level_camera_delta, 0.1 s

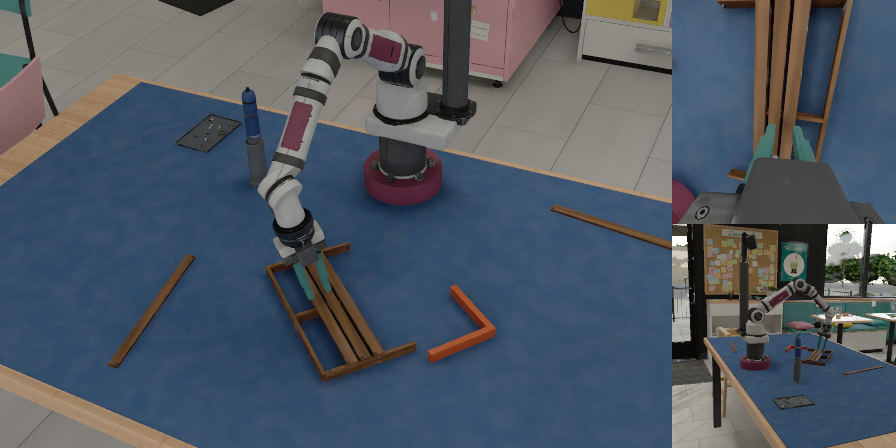R -94 1076 1193, 18 98 7, -91 20 -36, 23. Camera 1130, -3 61 79, 100 6 0

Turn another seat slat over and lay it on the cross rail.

R524493509499497500500
